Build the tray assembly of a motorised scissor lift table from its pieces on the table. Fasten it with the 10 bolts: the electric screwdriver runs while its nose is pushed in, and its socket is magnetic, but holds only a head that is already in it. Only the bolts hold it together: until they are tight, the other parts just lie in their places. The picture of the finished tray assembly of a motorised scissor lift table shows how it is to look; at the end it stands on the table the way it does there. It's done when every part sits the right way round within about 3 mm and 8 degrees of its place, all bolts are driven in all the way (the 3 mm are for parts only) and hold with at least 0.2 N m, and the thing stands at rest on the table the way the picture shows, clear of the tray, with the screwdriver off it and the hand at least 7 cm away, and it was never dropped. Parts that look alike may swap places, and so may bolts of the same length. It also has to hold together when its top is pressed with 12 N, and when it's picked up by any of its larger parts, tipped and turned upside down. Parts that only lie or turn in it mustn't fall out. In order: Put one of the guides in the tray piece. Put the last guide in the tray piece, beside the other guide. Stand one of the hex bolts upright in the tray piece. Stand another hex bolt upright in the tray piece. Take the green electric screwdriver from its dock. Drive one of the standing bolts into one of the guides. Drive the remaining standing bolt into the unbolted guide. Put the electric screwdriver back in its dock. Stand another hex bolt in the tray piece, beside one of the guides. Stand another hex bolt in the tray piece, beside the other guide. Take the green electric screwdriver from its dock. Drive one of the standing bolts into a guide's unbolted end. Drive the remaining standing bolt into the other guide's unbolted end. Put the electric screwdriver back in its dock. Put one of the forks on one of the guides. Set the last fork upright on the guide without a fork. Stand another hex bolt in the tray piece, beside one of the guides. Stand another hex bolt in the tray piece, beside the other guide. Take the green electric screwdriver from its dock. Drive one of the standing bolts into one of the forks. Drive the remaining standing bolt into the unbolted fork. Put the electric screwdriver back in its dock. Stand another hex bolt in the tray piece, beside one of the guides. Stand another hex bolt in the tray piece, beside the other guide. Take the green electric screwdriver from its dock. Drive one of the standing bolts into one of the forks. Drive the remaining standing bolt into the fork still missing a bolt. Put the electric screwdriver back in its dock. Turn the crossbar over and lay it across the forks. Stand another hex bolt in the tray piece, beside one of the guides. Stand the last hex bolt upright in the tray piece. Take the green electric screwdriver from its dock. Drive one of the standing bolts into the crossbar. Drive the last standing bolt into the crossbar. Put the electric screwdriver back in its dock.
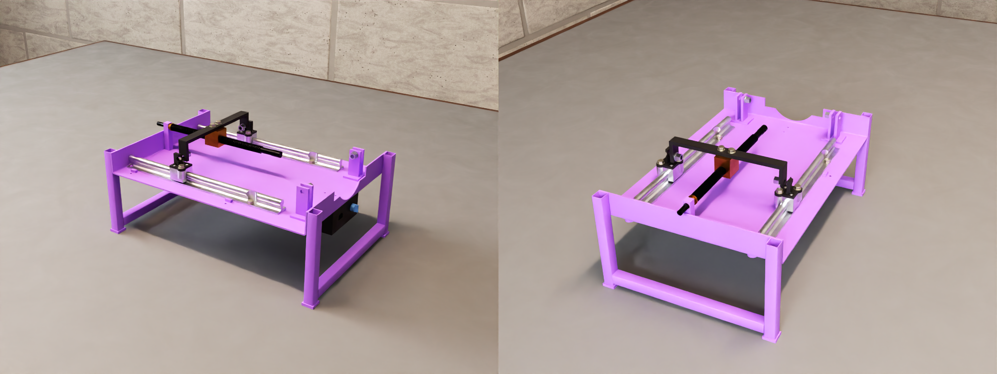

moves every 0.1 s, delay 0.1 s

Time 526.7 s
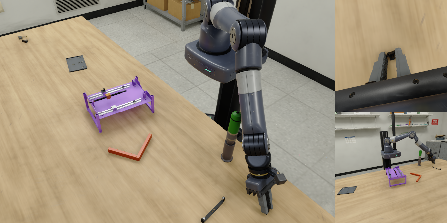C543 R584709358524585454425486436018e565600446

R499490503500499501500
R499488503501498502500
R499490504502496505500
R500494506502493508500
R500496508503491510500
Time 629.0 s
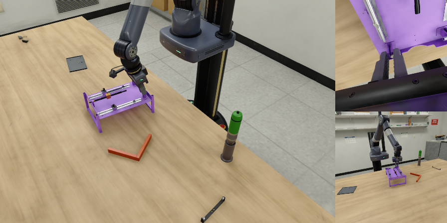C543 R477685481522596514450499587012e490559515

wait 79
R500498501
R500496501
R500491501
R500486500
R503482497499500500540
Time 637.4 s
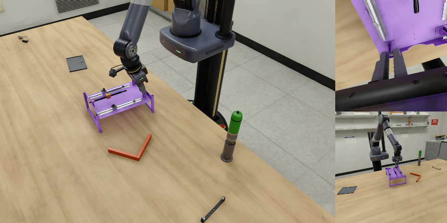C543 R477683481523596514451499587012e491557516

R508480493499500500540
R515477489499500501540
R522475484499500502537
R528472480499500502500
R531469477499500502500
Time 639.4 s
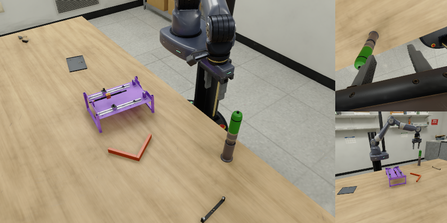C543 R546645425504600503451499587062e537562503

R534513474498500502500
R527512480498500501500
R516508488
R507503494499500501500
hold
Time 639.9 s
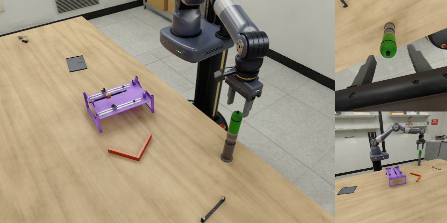C543 R560651414500600500451500587062e544576495

R501499501
hold
hold
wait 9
R500500501
R499502501
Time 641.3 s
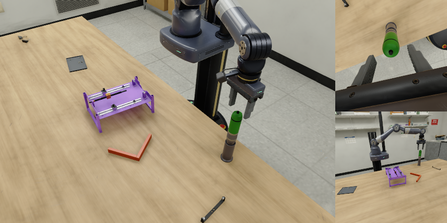C543 R561651413500600500451500587062e544576495

R499506502
R499514502
R499521501
R498528501
R498530502
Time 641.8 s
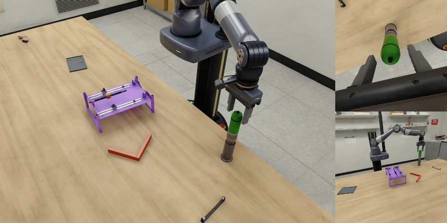C543 R560661414500600500451500587062e544579494

R498527502
R499520501
R500512501
R500505501
R500501501
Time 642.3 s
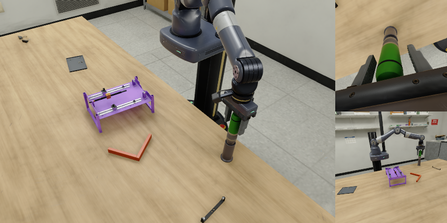C543 R560671414500600500451500587062e544583492

hold
R500499501500500500460
R500499501500500500460
R500499501500500500460
R500499501500500500460
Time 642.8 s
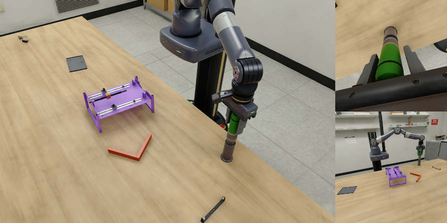C543 R560671414500600500451500587040e544583492

R500499502500500500460
hold
R499499502
hold
hold
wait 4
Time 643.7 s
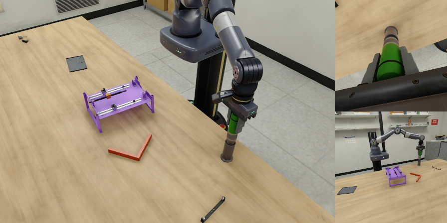C543 R560671413500600500451500587036e544583492

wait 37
R499498502
R499496502
R499489502
R499476501
R500464500
R500457500
R500455501
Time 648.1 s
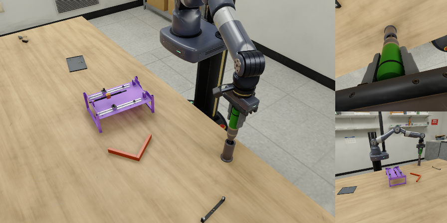C543 R560660413500600501451499587036e544578494

R498459502
R495465505
R488478511
R480490519
R472496527
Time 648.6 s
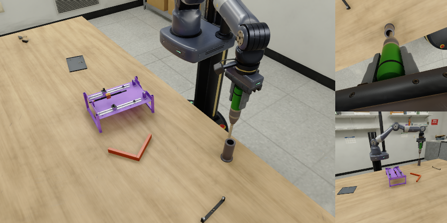C543 R556644416500600500451500587036e541567500

R467496532
R463497536
R461497537
R461498537
R463496536500500500500
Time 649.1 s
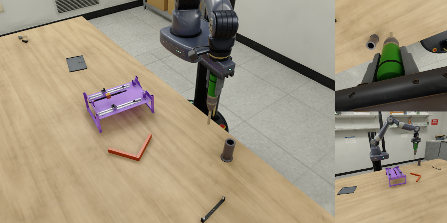C543 R537643435500600500451500587036e531549514

R463496537
R463497537
R463497536
R462497535
R462497536
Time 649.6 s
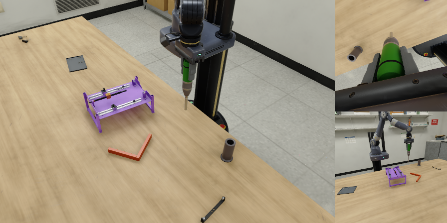C543 R517642454500600500451500587036e522538528

R462497537
R462497537
R462497537
R463497537
R464496536
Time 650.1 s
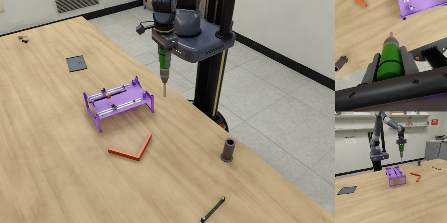C543 R496642474501600500451501587036e516532541

R463496536
R462497536
R462498535
R463497535
R466497533
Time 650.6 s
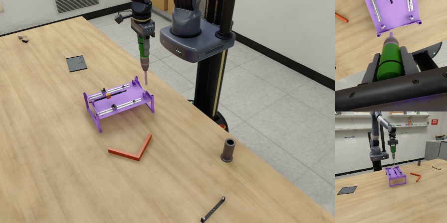C543 R476641494501600500451501587036e511530551

R471498529
R480498520
R489498511
R496498504
R499498501
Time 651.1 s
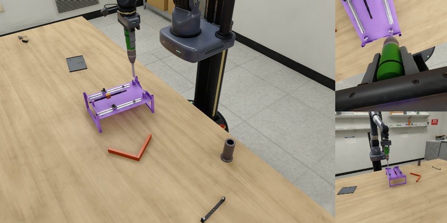C543 R465641505500600500451500587036e509529554

hold
hold
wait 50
R501500501
R501503501
R501505501
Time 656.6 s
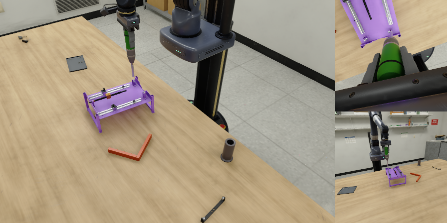C543 R465641505500600500451500587036e508529554

R500505501
R500504501
R500503501
R500503502
R500502502
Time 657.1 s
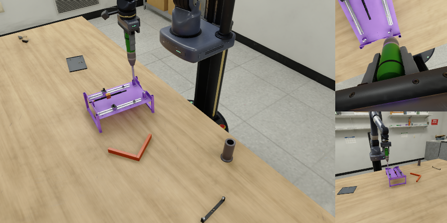C543 R465645505500600500451500587036e507530552

R500502501
R500503501
R500503501
R500503501
hold
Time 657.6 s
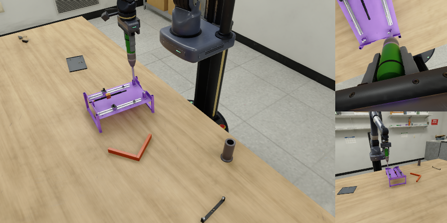C543 R465646505501600500451500587036e506530552

hold
hold
hold
hold
R501501501
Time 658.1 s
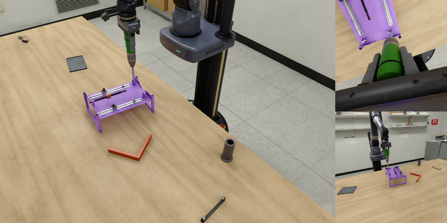C543 R465646505500600500451500587036e506530552

hold
hold
hold
R500500501
R500498501
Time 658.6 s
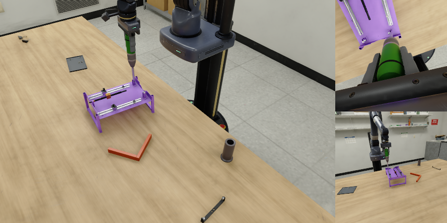C543 R465646505500600500451500587036e506530552

R500495501
R500491501
R500484501
R500481501
R500482501
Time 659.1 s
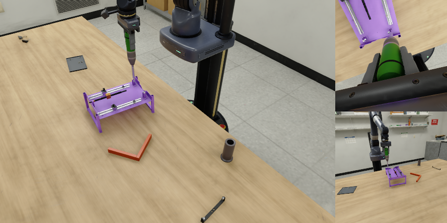C543 R465641505500600500451500587036e509529555

R500490501
R500496501
hold
hold
hold
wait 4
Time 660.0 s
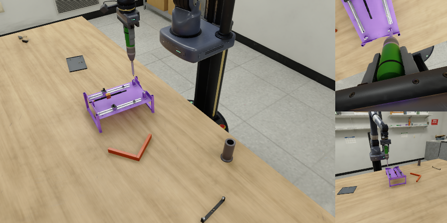C543 R465638505500600500451500587036e510529556

hold
hold
hold
hold
hold
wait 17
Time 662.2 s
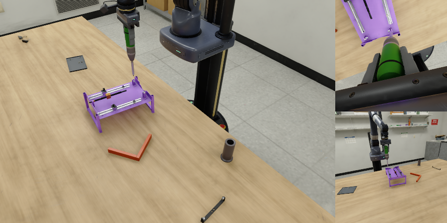C543 R465638505500600500451500587036e510529556

hold
hold
hold
hold
hold
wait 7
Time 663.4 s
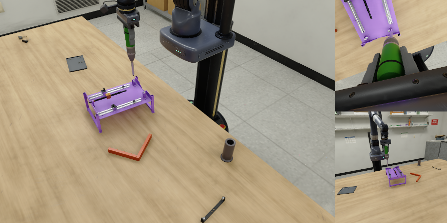C543 R465638505500600500451500587036e510529556

hold
hold
hold
hold
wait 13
R498498500
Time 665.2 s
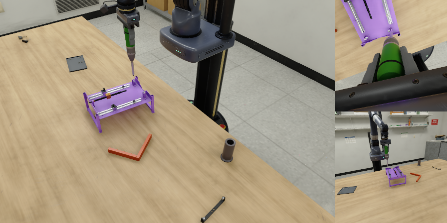C543 R465638505500600500451500587036e510529556

R494499498
R485498494
R477498490
R468498486
R462498483
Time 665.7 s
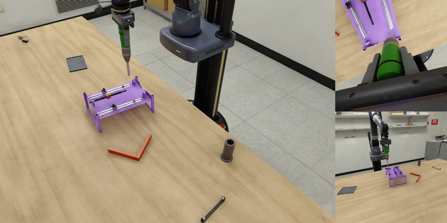C543 R457638502501600500451500587036e503531551

R458498480
R458498480
R461498482
R467499485
R480504490
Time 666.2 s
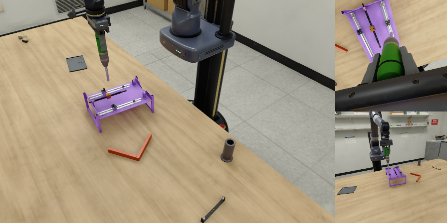C543 R434638491501600500451500587036e489541541

R491508496
R498509500
R500509501
R500506501
R501503501
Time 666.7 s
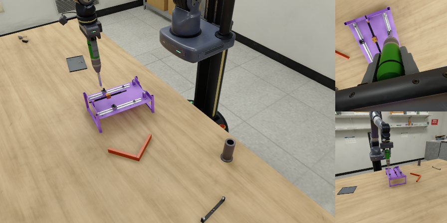C543 R430643489500600500451500587036e486544538

R501500501
hold
hold
hold
hold
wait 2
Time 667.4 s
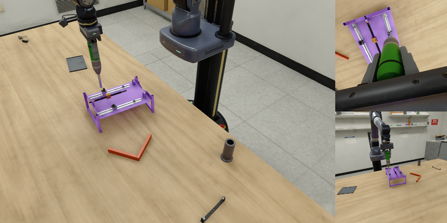C543 R430644489501600500451500587036e485544538

hold
hold
hold
hold
hold
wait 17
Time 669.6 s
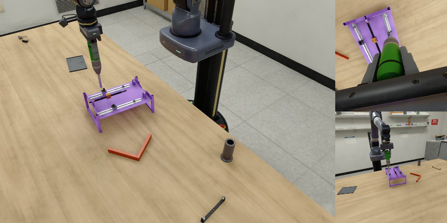C543 R430644489501600500451500587036e485544538

hold
hold
hold
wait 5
R501499501
R501500501
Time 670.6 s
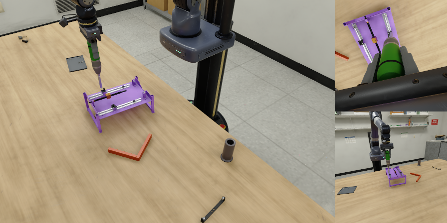C543 R430644489500600500451500587036e485544538

R501501501
R501501501
R501501501
R500502501
R500502501
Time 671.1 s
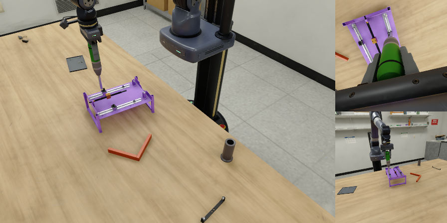C543 R430646489500600500451500587036e485545538

R501502501
R501502501
R501502501
R501498501
hold
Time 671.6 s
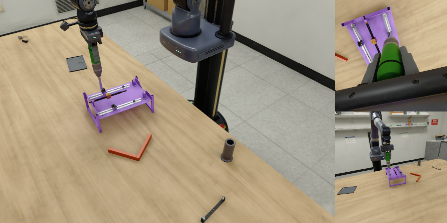C543 R430648489500600500451500587036e484545537

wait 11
R500499501
hold
R501501501
R501502501
R501503501
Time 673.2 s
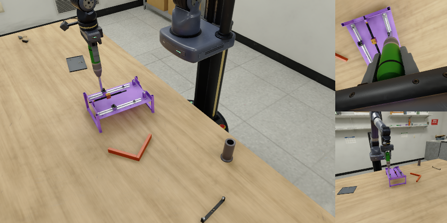C543 R430648489500600500451500587036e484545537

hold
R500502501
hold
hold
R501502502
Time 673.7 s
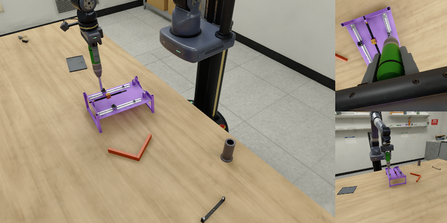C543 R430648489501600500451500587036e484545537

hold
hold
R501502501
hold
hold
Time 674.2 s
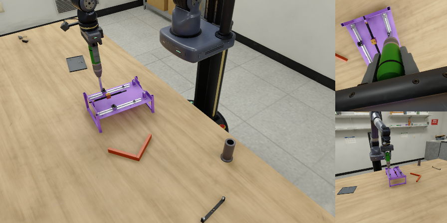C543 R430648489500600500451500587036e484545537

hold
hold
R500502501
hold
hold
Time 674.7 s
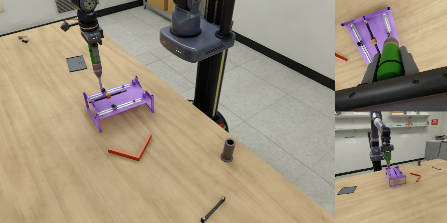C543 R430648489500600500451500587036e484545537

R501502501
hold
R500502501
R500502501
hold
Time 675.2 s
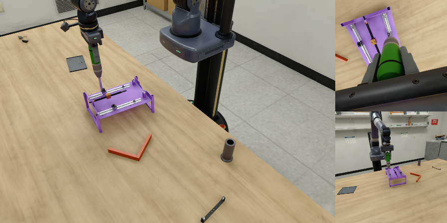C543 R430649489501600500451500587036e484545537

R501503501
hold
hold
R500502501
hold
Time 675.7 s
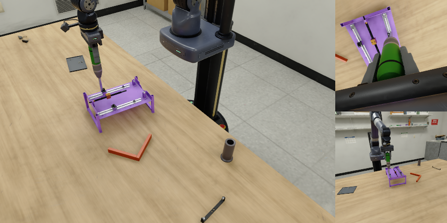C543 R430649489500600500451500587036e484545537

hold
hold
R501503501
hold
hold
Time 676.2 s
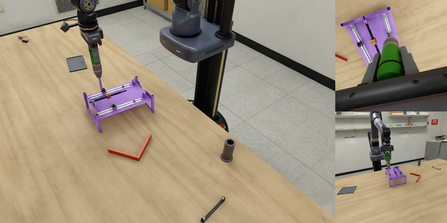C543 R430649489500600500451500587036e484546537

hold
R501502502
hold
R500502501
hold
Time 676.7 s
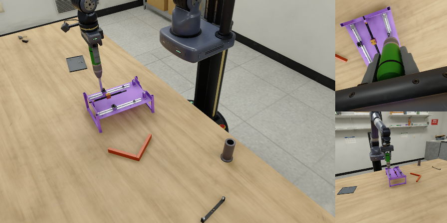C543 R430649489500600500451500587036e484545537

R501503501
hold
hold
hold
hold
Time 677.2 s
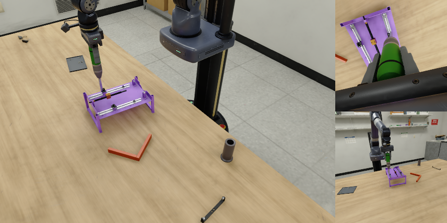C543 R430649489500600500450500587036e484545537

hold
hold
R500501501500499500500
R500499501500497500500
R501496501500495500500
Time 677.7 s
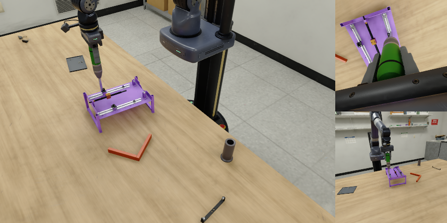C543 R430649489500600500449500586036e484545537

R501495501
R500494501
hold
hold
hold
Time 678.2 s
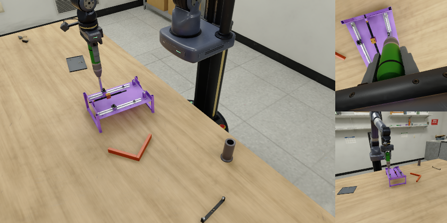C543 R430648489500600500446500584036e484545537

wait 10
R501497501
R501495501
R501493501
R501489502
R503485501
R509485500
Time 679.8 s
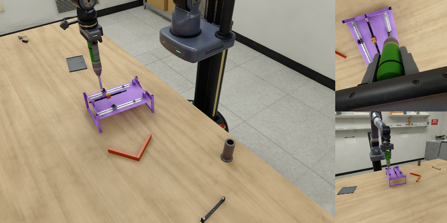C543 R431645489500600500446500584036e486543538

R517487498
R528488497
R537489497
R545492495
R548495494
